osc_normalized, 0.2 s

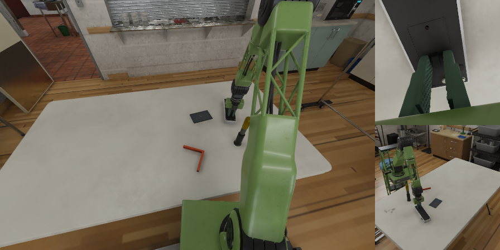R 765 -89 34, 1 0 -100, -10 -99 0, 18. Base. Head 2 48. Camera 19 197 747, 67 2 -74, 3 -100 0

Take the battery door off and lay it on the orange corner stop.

[0.001, 0.000, -0.006, 0.000, 0.000, 0.000, 0.66, 0.000, 0.000, 0.000, 0.000, 0.000]
